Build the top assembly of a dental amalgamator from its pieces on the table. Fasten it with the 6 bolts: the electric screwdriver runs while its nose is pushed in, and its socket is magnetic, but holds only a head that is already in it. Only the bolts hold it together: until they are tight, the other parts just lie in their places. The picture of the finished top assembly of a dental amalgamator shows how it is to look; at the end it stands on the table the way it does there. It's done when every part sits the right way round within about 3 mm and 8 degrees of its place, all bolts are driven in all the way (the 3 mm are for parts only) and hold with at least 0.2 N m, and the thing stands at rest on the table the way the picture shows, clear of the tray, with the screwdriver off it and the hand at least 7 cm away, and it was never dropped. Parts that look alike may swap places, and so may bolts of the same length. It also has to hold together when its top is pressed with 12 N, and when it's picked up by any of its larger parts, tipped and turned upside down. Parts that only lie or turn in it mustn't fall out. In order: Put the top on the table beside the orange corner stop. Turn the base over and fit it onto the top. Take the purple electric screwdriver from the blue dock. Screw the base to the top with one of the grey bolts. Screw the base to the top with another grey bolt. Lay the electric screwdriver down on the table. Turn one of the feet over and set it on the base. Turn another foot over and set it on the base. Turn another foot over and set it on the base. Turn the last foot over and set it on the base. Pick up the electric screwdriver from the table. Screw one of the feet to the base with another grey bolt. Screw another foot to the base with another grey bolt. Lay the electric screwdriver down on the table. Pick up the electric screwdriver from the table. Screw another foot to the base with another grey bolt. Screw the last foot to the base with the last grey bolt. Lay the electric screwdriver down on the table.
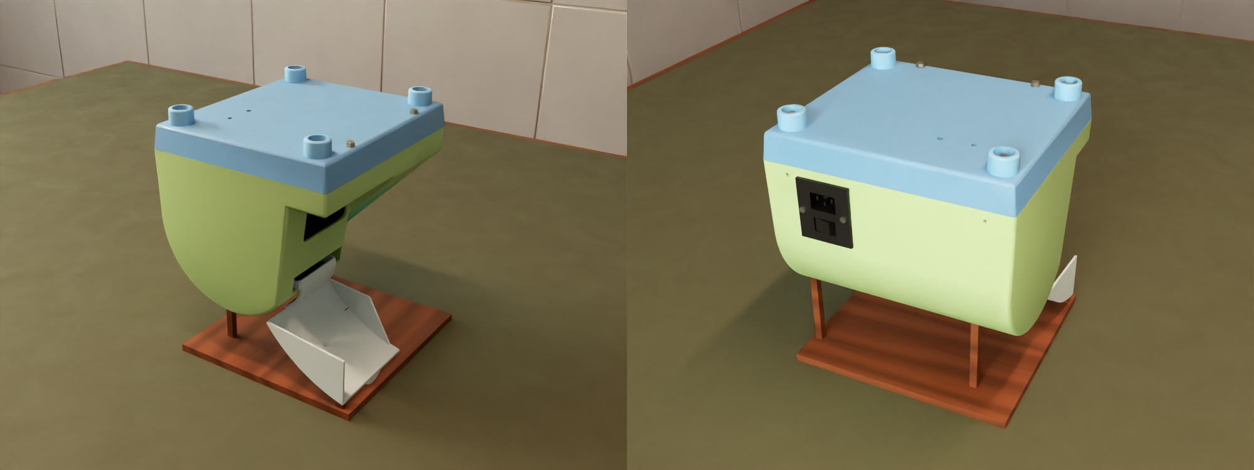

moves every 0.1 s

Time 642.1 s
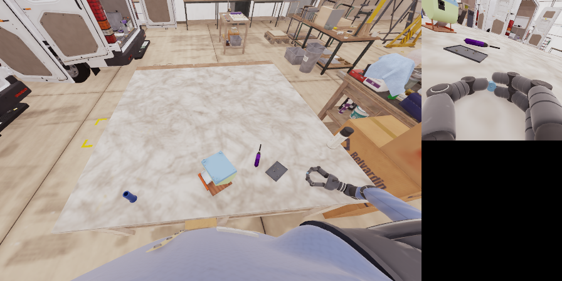C551 R669734364424522561558479579007t500482659i515509658m485515660e672625248 E496551

hold
R499498499
hold
hold
R498499498
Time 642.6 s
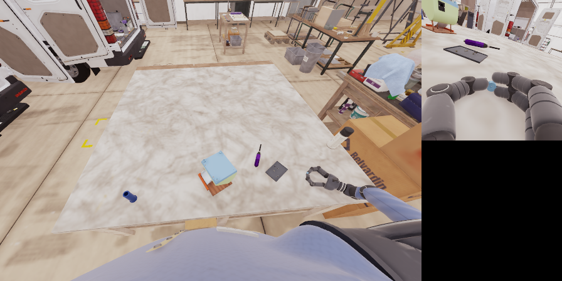C551 R669734364424521561558480579007t500482659i515509658m485515660e672625249 E496551

R498501498
R498502498m500493497
R499502499
R499497499
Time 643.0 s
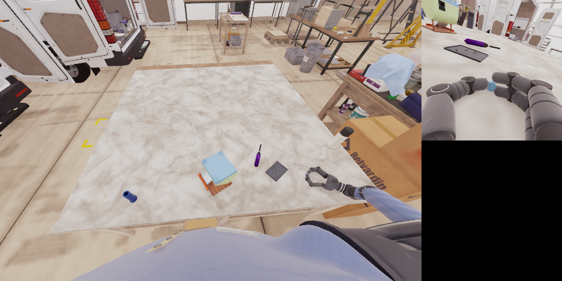C551 R669735364424520561558480579007t500482659i515509658m485515660e672626250 E496551

hold
hold
hold
Rt500505497
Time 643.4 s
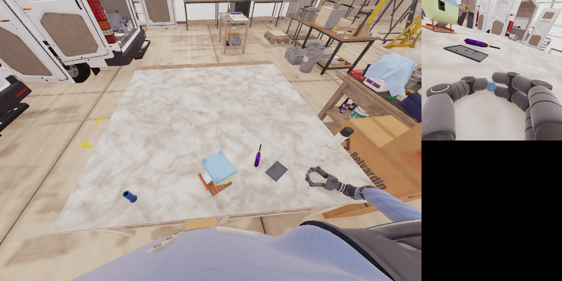C551 R669735364424521561558480579007t500482659i515509658m485515660e672626249 E496551

hold
hold
Rt500502499m500497499
Rt500499500m500499500
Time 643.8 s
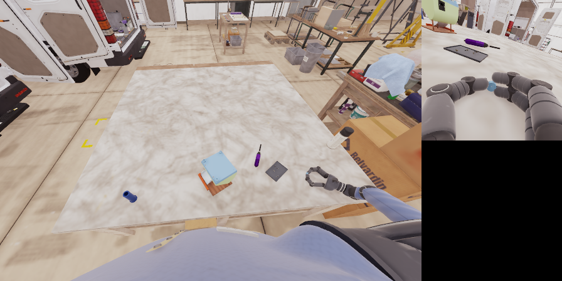C551 R669735364424521561558480579007t500482659i515509658m485515660e672626249 E496551

Rt500498500i500502500m500501500
Rt500497500i500503500m500503500
Rt500496500i500505500m500504499
Rt500492500i500512501m500509499
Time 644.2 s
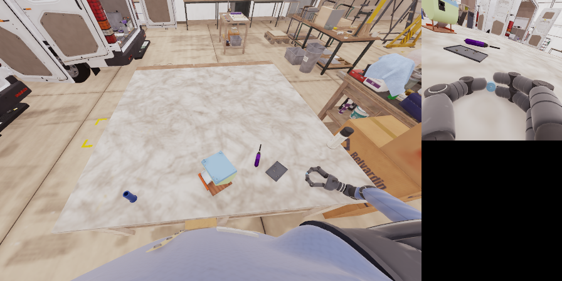C551 R669735364424521561558480579014t500479659i515512658m485518660e672626249 E496551

Ri500512502
Rt500496500i500510502
hold
hold
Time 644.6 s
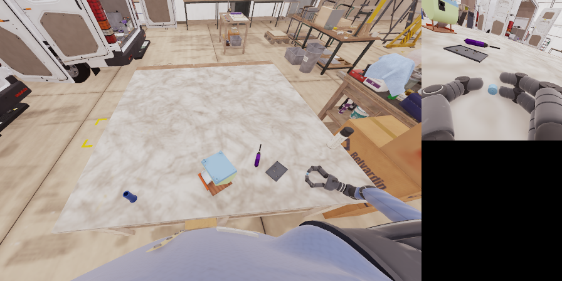C551 R669735364424521561558480579030t500473659i515524660m485525660e672626249 E496551

hold
Ri500501500
hold
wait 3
Rt500501499
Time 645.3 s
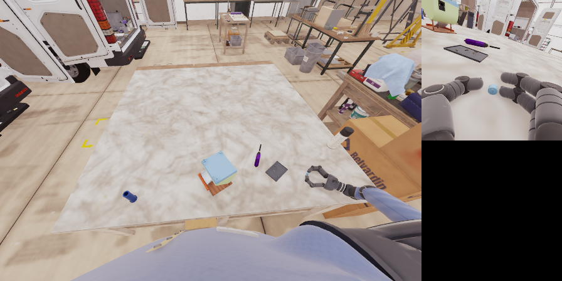C551 R669735364424521561558480579030t500473659i515525660m485526660e672626249 E496551

hold
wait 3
R499497498500500499500
R499495498499500498500
R498494499497500495500
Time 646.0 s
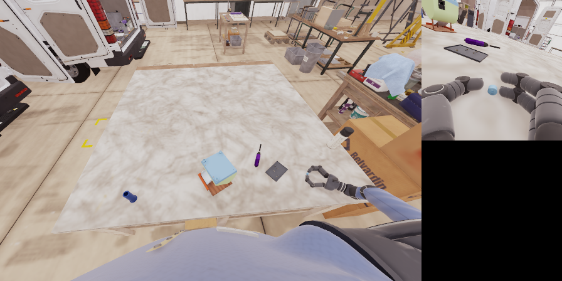C551 R669734363424523561557480579030t500473658i515525660m485526660e672625248 E496551

R498494499494500490500
R498494499491499485500
R497495499489499482500
R497495500487499479500
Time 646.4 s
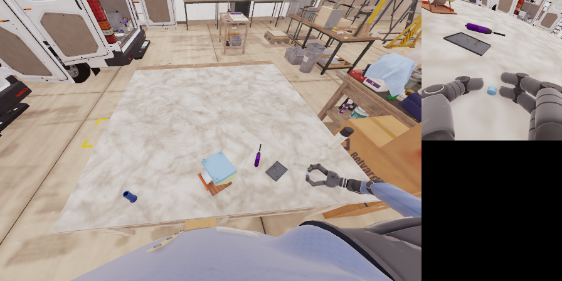C551 R668734364432547555552479583030t500473658i515525660m485526660e679613242 E496551

R497497500486498478500
R497496500486497477500
R497497500486497477500
R497497500486496477500
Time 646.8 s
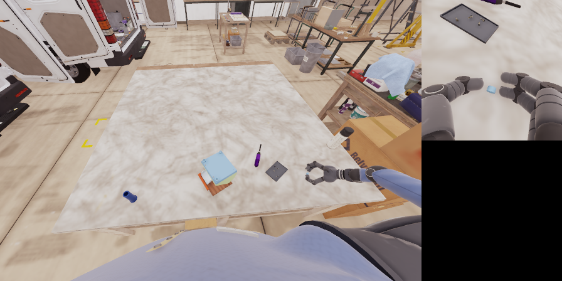C551 R668734364450577540542481589030t500473658i515525660m485526660e686596245 E496551

R497498499486496478500
R497498500486496479500
R497499500486496480500
R496500501486496481500
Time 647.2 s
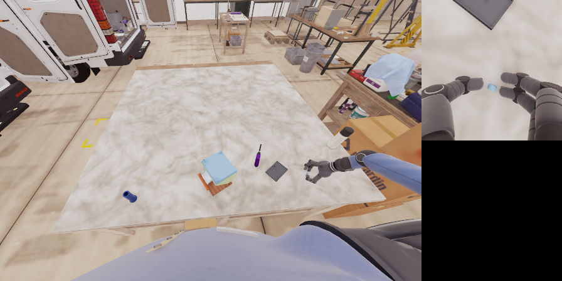C551 R668735364474594521532488594030t500473658i515525660m485526660e687591253 E496551

R495501501486497481500
R495502502486497482500
R496502502487497484500
R496501502489498486500
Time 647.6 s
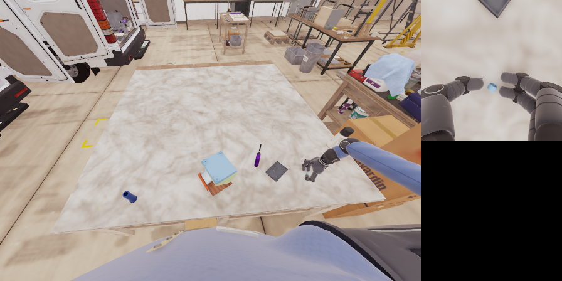C551 R668737364497600503527498596030t500473658i515525660m485526660e683601263 E496551

R496500501492498490500
R497500500495499495500
R498499499498500498500
hold
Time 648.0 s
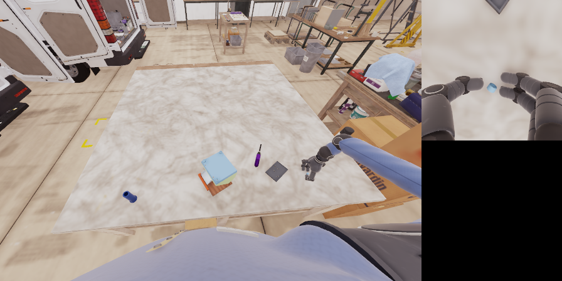C551 R668737364504600497526502597030t500473658i515525660m485526660e680605268 E496551

hold
R498499500
hold
hold
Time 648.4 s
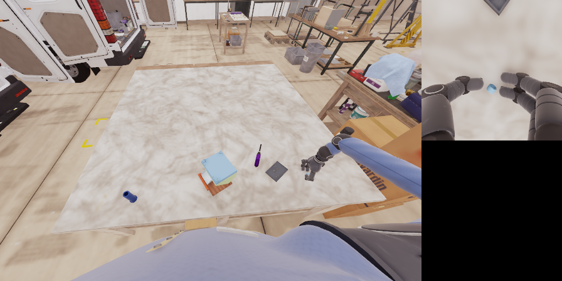C551 R668737364504600497526502597030t500473658i515525660m485526660e680606269 E496551

hold
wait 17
R500499499500501500500
R501501499500503500500
R502502500500503500500
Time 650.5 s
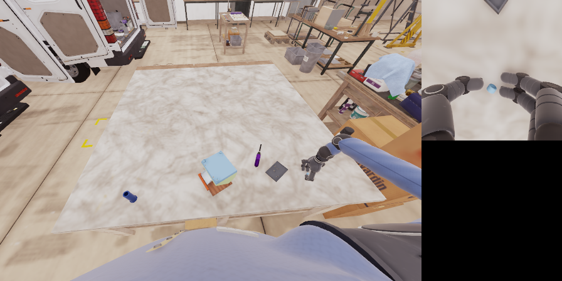C551 R668738364504600497528502596030t500473658i515525660m485526660e679606269 E496551

R502503499500503500500
R502503499
R501503499
R499498499
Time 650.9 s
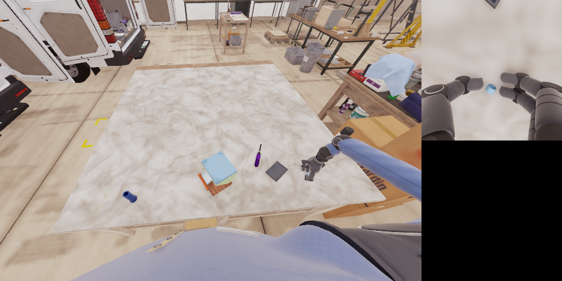C551 R669739364504600497530502595029t500473658i515524659m485526660e679607269 E496551

hold
Ri500501501
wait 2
Ri500501501
R500498499t500504501i500497501m500496501
Ri500496501
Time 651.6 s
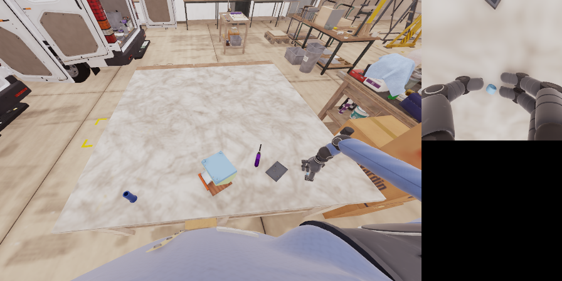C551 R669739364504600497530502595028t500474658i515525660m485525660e679607269 E496551

Rt500504500i500495500m500495500
Rt500503500i500495500m500495500
Rt500503500i500495500m500495500
Rt500503500i500495500m500495500
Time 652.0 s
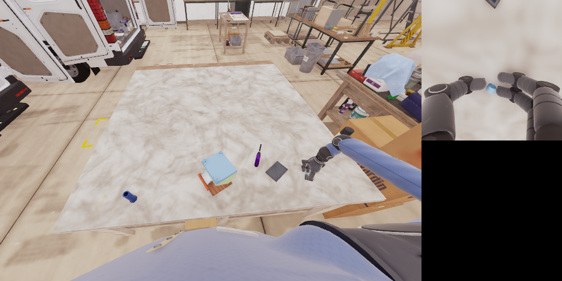C551 R669739364504600497530502595018t500479659i515519660m485519660e679607269 E496551

Rt500503500i500495500m500495500
Rt500504500i500495500m500495500
Rt500499500i500499500m500499500
Rt500501498i500500499m500498498
